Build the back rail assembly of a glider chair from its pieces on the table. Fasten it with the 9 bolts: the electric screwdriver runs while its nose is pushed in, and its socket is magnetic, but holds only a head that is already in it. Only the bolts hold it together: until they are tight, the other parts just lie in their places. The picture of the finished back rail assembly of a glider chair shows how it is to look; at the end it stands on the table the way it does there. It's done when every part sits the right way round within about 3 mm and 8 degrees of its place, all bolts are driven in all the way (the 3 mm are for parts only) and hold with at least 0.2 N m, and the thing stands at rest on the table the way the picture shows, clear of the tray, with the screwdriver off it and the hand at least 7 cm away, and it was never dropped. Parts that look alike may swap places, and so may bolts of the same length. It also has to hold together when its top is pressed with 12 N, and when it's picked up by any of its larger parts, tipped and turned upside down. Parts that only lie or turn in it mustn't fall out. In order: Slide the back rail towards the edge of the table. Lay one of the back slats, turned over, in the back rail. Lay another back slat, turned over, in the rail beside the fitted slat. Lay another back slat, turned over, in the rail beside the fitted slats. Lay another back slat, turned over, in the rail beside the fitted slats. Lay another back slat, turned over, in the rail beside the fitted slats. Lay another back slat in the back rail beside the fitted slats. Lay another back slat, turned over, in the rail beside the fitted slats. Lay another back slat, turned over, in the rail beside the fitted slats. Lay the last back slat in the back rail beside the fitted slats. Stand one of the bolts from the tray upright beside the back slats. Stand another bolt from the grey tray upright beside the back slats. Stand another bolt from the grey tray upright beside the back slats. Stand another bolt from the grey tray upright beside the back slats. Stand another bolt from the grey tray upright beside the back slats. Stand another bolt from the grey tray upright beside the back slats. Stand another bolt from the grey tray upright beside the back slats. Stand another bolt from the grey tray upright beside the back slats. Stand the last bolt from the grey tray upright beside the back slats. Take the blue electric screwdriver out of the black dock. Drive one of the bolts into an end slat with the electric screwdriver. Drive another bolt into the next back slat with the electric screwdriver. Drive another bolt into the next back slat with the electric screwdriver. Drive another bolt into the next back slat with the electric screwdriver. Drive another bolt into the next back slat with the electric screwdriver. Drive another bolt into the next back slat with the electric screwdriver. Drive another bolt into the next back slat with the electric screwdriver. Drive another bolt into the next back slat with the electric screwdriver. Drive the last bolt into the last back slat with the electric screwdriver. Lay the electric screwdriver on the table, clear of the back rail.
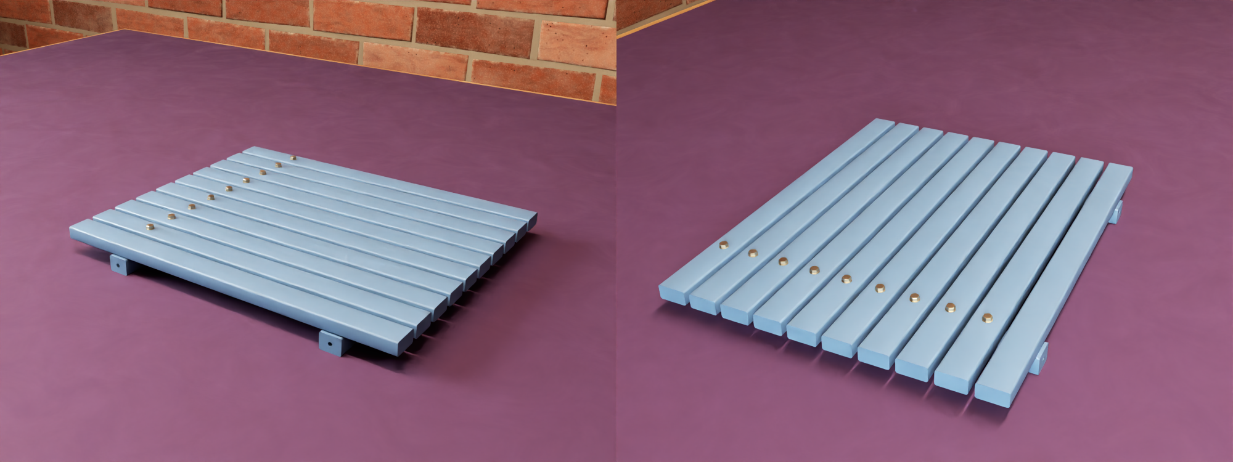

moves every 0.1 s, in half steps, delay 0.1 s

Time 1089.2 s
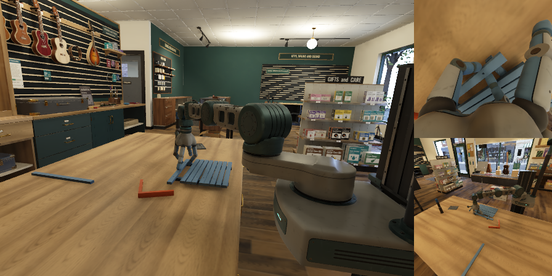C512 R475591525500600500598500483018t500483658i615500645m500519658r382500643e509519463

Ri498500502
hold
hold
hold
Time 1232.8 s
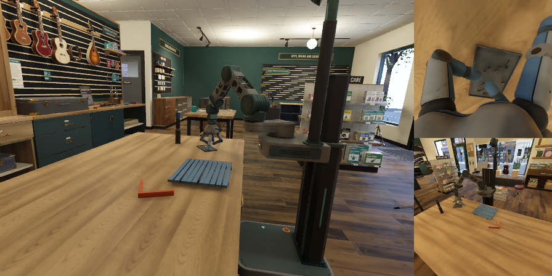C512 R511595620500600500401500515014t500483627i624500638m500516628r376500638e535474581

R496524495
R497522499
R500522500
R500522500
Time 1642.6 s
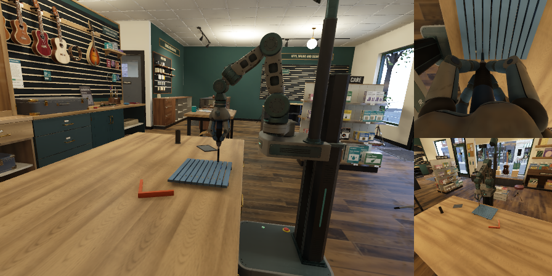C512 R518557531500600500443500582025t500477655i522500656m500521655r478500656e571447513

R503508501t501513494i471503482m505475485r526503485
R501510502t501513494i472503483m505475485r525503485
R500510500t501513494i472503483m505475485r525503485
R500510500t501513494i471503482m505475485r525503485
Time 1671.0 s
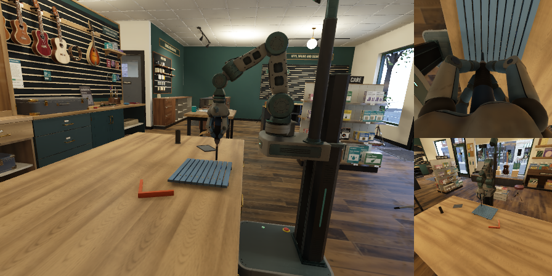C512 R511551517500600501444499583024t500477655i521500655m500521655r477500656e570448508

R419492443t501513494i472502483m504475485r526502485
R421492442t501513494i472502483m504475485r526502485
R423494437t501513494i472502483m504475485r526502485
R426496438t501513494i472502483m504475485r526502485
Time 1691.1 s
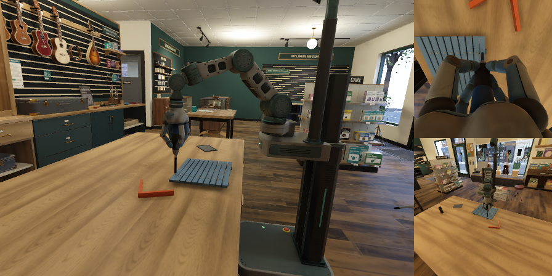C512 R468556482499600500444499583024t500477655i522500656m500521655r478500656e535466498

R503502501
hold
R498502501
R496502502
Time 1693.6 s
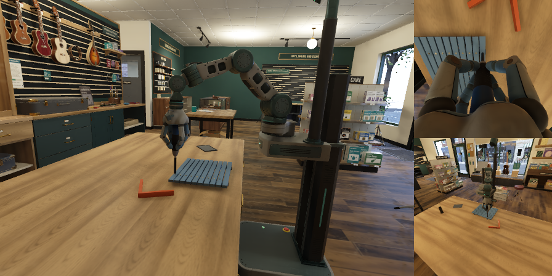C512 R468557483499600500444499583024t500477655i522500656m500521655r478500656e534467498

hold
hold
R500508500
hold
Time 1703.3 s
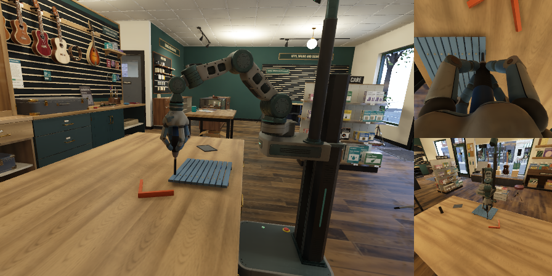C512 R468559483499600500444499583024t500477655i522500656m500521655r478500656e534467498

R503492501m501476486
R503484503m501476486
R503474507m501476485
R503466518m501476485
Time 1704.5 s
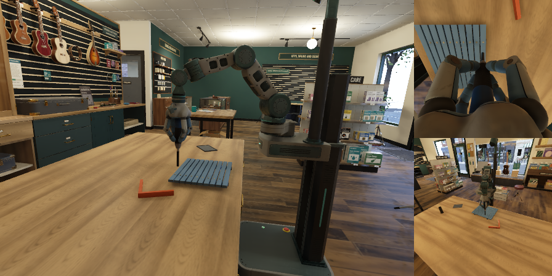C512 R470551491499600501444499583024t500477655i522500656m500521655r478500656e537462503

Rm501476485
Rm501476485
Rm501476485
Rm501476485
Rm501476485
Rm501476485
Rm501476485
Rm501476485
Rm501476485
Rm501476486
Rm501476486
Rm501476485
Rm501476485
Rm501476486
Rm501476486
Rm501476486
Rm501476486
Rm501476486
Rm501476486
Rm501476486
Rm501476486
Rm501476486
Rm501476486
Rm501476486
Rm501476486
Rm501476486
Rm501476486
Rm501476486
Rm501476486
Rm501476486
Rm501476486
Rm501476486
Rm501476486
Rm501476486
Rm501476486
Rm501476486
Rm501476486
Rm501476486
Rm501476486
Rm501476486
Rm502476486
Rm502476486
Rm502476486
Rm502476486
Rm502476486
Rm502476486
Rm502476486
Rm502476486
Rm502476486
Rm502476486
R502494499m502476486
R500488496498502501500m502476486
R503482481495504504500m502476486
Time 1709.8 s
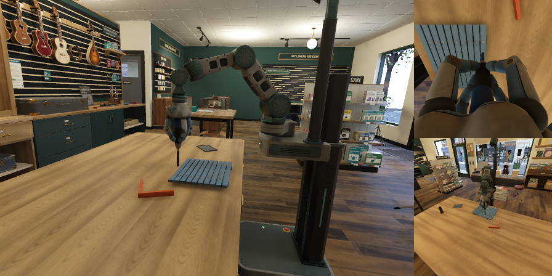C512 R470551491499600500444499583024t500477655i522500656m500521655r478500656e538462503

R507482465494508507500m502476486
R512486441491512508500m502476486
R513490423485518511500t500515492m502476486
R514494411481520512500m502476486
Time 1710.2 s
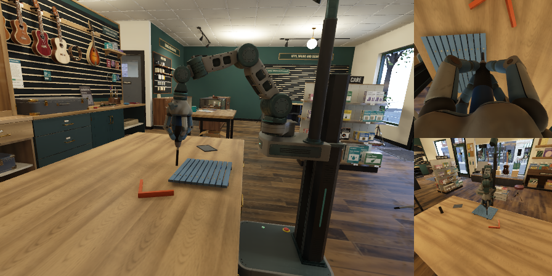C512 R471548481494600495450501587024t500477655i522500656m500521655r478500656e543460500

R517496406481520512500m502476486e536498472
R517498406479520513500m502476486
R516504409479520513500m502476486
R513510418478518514500m502476486
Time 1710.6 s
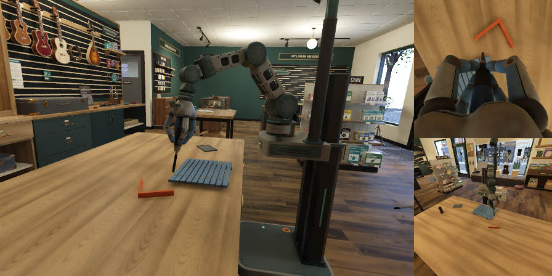C512 R474548461483597483463510592024t500477655i522500656m500521655r478500656e550460494

R514516425474516515500m502476486
R514524431473514518500m502476486
R512528436471512519500m502476486
R511532439471512519500m502476486
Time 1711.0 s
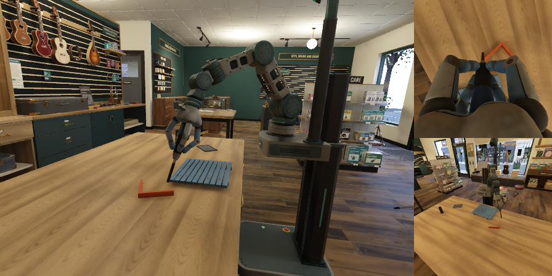C512 R477552444470590468472523593024t500477655i522500656m500521655r478500656e554460490

R513532438469512520500m502476486
R514532440468510518500m502476486
R512532441468510518500m502476486
R509534440470510517500m502476486r527501484
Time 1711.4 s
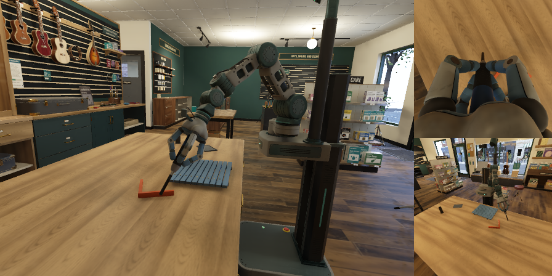C512 R479559430455576453475540588024t500477655i522500656m500521655r478500656e555464486

R508534438470508517500m502476486r527501484e493546468
R508536447471508514500m502476486r527501484
R507540460477506512500i474501484m502476486r527501484
R504542474484504509500i474501484m502476486r527501484
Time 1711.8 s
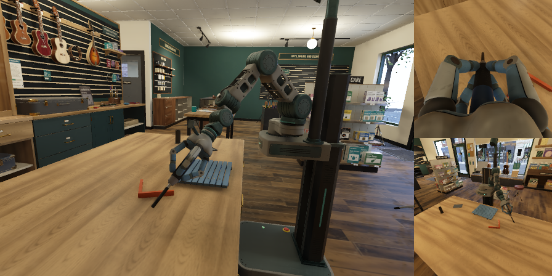C512 R480567418445559442476556579024t500478655i522500656m500521655r478500656e553473480

R504544483490502507500i474501484m502476486r527501484
R503538492m502476486r527501484
R500532500m502476486r527501484
R499522503m502476486r527501484
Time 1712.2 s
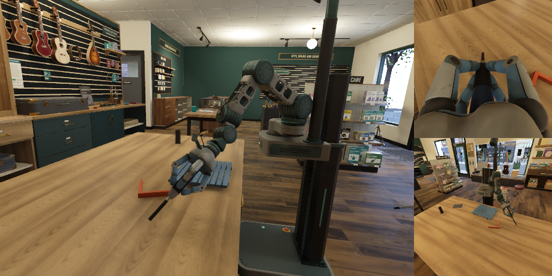C512 R481575414442553439474559576024t500478655i522500656m500521655r478500656e549481477

R501516502i474501485m502476486r527501484
R503508501i474501485m502476486r527501484
R503504501m502476486r527501484
R500502500m502476486r527501484
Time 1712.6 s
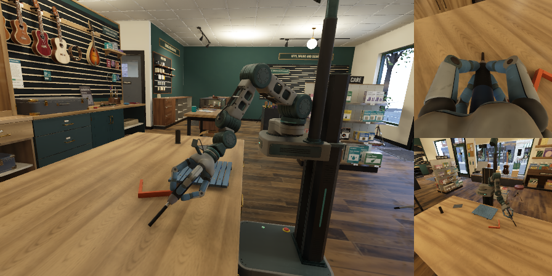C512 R481579414442553439474559576024t500478655i522500656m500521655r478500656e548483476

R500500500m502476486r527501484
Ri474501485m502476486r527501484
Ri474501485m502476486r527501484
Ri474501485m502476486r527501484
Ri474501485m502476486r527501484
Rt500512494i478501487m502480489r523501487
R501500502503500497500t500509497i483501492m502485493r518501491
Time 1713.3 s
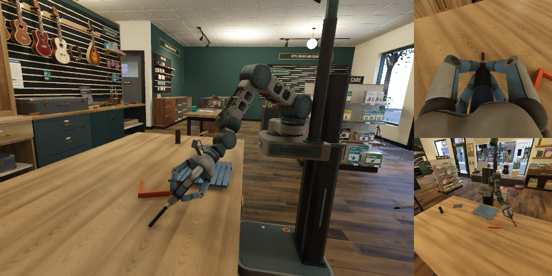C512 R481579414442553439474559576024t500478655i522500656m500521655r478500656e548483476

R504502505506500493500t500506498i487501494m502489495r514501493
R508510508511500489500t500504498i489501495m502492496r511501495
R509514507514500487500t500503499i491501496m502493497r509501496
R508516509517500484500t500502499i493501497m502494497r508501496
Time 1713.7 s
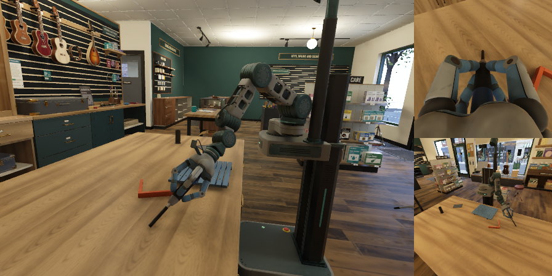C512 R482581415445559442477557579026t500477655i522500656m500522656r476500657e549481476

R508518509517500484500t500501500i494501498m502495498r508501496
R506518508517500484500i495501498m501494497r509501496
R505518507519500483500t500501500i496501499m501494497r509501496
R504514505519500483500i497501499m501493497r509501496
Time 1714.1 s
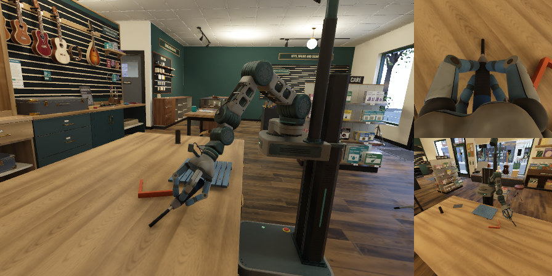C512 R483585417452572449483549586029t500476655i521500655m500524657r474500658e549480474

R504514505516500482500i497501499m501494497r510501496
R502514504516500482500t500500501i498501499r510501495
R502514504519500483500i498502500r511502495
R503512501519500483500i499502500r512502494
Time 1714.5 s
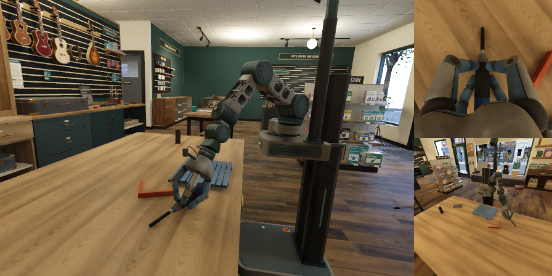C512 R484589418461582459489540591032t500476656i522500655m500527658r471500659e548481472

R503510501517500484500i499502500r513502494
R501508502517500484500i499502501r513502495
R500506500517500484500i500503501m499489496r513502495
R500506500512500488500i500503500m499488495r514502494
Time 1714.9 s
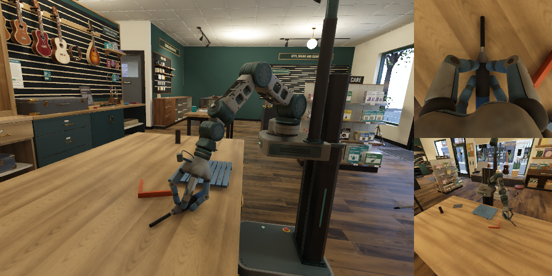C512 R484590418470590469492530595035t500476656i522500655m500530659r469500659e546483470

R500506500509500492500i500503501m499488495r514502494
Rt500499500i500503501m498488495r514502494
Ri499502501m498487494r514502494
Ri500502501m498487495r514502494
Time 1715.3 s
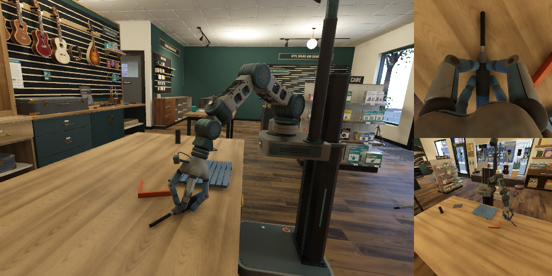C512 R484591418473592472493527596036t500475656i523500655m500530659r469500659e545483469

Ri500502501m498488495r514502494
R501506502503500497500i500502501m498488495r514502494
R501508502i500502501m498489495r512502495
Ri500501500m499496498r505501498
Rt500499500i501500500m500501500r499500500
Rt500497500i503500500m500503500r497500500
Rt500495501i505500501m500504500r495500500
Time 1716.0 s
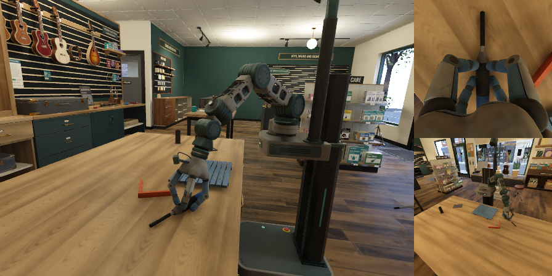C512 R484591418474593473494527596040t500473655i524500654m500533659r467500659e545483469

Rt500486502i515500502m500511499r489500499
Rt500484502i517500503m500511499r488500499
Rt500490501i514500502m500512499r488500499
Rt500498500i505500501
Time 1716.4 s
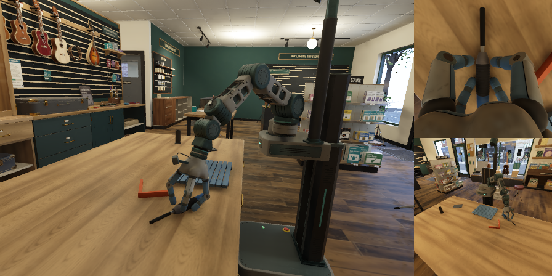C512 R484591419474593473494526596060t500459657i539500657m500538657r462500657e545484469

Rt500502500m500508500r492500500
hold
Rr494500501
Rm500505501
Rm500504502r495500502
Rr496500502
hold
Rm500503502r496500502
R502506499
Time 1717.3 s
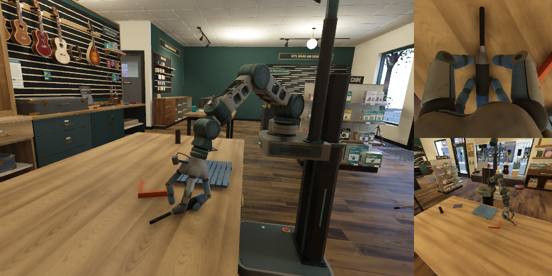C512 R484591419475593474494525597061t500461657i540500657m500541657r459500657e545484469

Rr497500502
R502506499r497500502
R500500500m500502501r497500502
R500492500m500502501r497500502
R500478500500500500500m500501501
R499460498503500497500m500498500r501500500
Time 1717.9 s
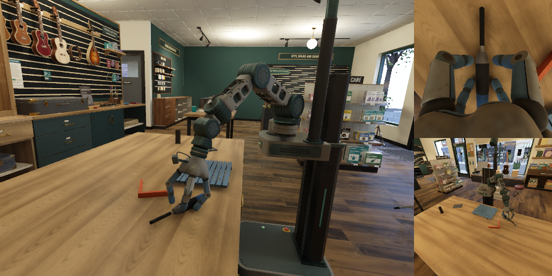C512 R484589419475593474494525597063t500461657i540500657m500543658r457500659e545482470

R499446498509500492500m500497499r503500498
R495434498515500485500
R496426500521500478500r502500499
R494424501525500476500
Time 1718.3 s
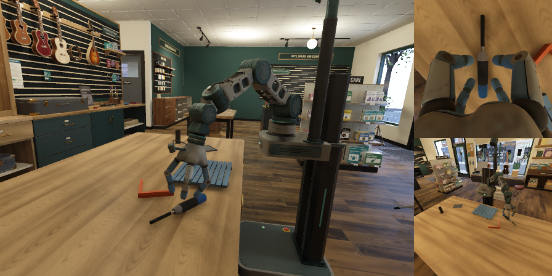C512 R484575419485598484496516599060t500461657i540500657m500540658r460500658e544479470

R496430500525500476500
R498442496522500480500
R499460498515500485500
R499478498508500492500
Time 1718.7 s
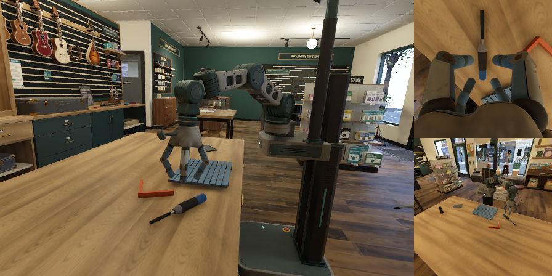C512 R484562418499600499497501600060t500461657i540500657m500540658r460500658e538486467

R500490500503500497500
hold
hold
hold
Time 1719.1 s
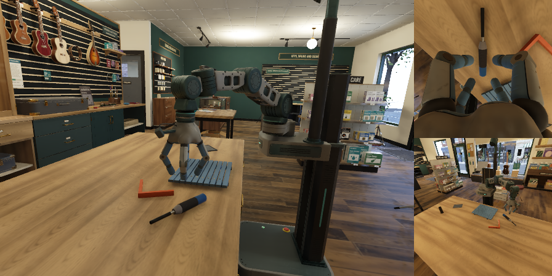C512 R484562418500600500497500600060t500461657i540500657m500540658r460500658e537488467

hold
hold
hold
hold
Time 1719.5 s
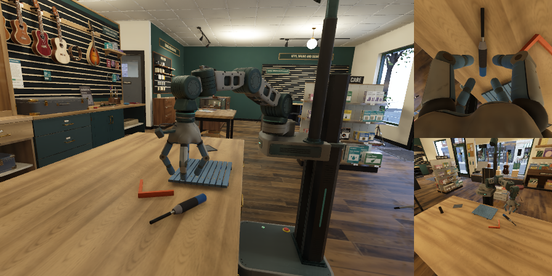C512 R484562418500600500497500600060t500461657i540500657m500540658r460500658e537488467

hold
hold
hold
hold
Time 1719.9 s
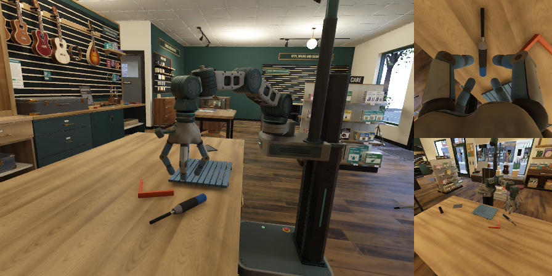C512 R484562418500600500497500600060t500461657i540500657m500540658r460500658e537488467

done
